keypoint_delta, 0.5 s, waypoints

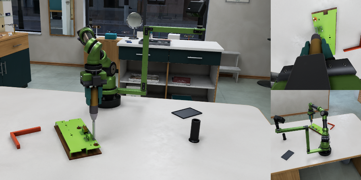R -153 408 1100, 0 100 0, -91 0 -42, 35. Camera 612, 1 31 95, 100 -4 0

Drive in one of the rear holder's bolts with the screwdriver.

R489472500469501486532500515
